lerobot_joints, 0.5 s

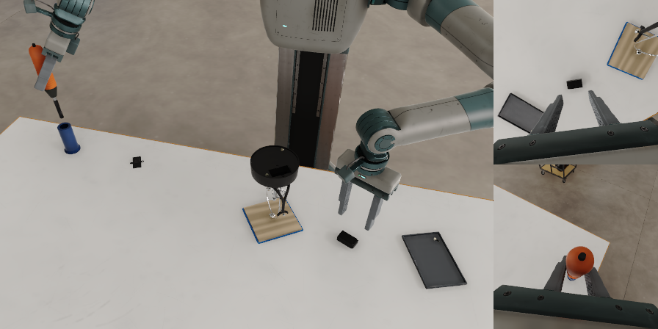R joints 97 91 -94 122 -123 97 -83, 454 -663 1008, 20 -52 -83, -93 -36 0, 36. L joints 81 41 -95 107 -99 82 41, 572 203 841, 0 0 -100, -43 -90 0, 61. Torso joints 694. Base. Camera 1274 125 1626, -71 -19 -68, -26 97 -1
{"right_j1.pos": 96.5, "right_j2.pos": 91.3, "right_j3.pos": -93.8, "right_j4.pos": 122.0, "right_j5.pos": -122.9, "right_j6.pos": 97.3, "right_j7.pos": -83.3, "right_grip.pos": 28, "left_j1.pos": 81.3, "left_j2.pos": 41.3, "left_j3.pos": -94.9, "left_j4.pos": 107.2, "left_j5.pos": -99.4, "left_j6.pos": 81.7, "left_j7.pos": 41.2, "left_grip.pos": 47, "t1.pos": 694.0, "forward.pos": 0.0, "left.pos": 0.0, "turn_left.pos": 0.0}

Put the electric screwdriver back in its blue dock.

{"right_j1.pos": 96.2, "right_j2.pos": 91.9, "right_j3.pos": -93.6, "right_j4.pos": 121.6, "right_j5.pos": -123.6, "right_j6.pos": 97.0, "right_j7.pos": -83.1, "right_grip.pos": 21, "left_j1.pos": 81.3, "left_j2.pos": 41.3, "left_j3.pos": -94.9, "left_j4.pos": 107.2, "left_j5.pos": -99.5, "left_j6.pos": 81.6, "left_j7.pos": 41.2, "left_grip.pos": 47, "t1.pos": 694.1, "forward.pos": 0.0, "left.pos": 0.0, "turn_left.pos": 0.0}
